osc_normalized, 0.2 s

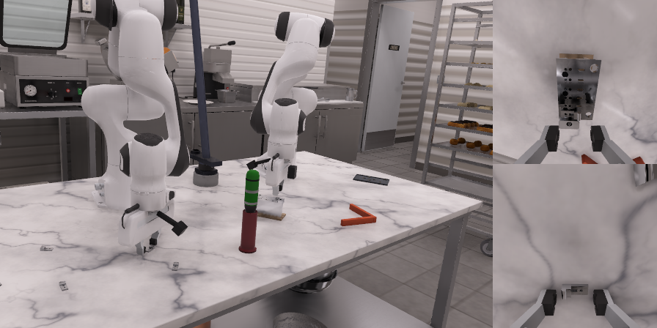R 411 -454 772, 0 0 -100, 50 -87 0, 42. L 408 1 855, 0 0 -100, -53 85 0, 36. Camera 1328 -910 1257, -74 62 -25, 63 77 6

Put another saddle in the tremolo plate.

[0.000, 0.000, 0.000, 0.000, 0.000, 0.000, -0.05, 0.079, 0.221, 0.070, 0.001, -0.003, 0.177, 0.11]
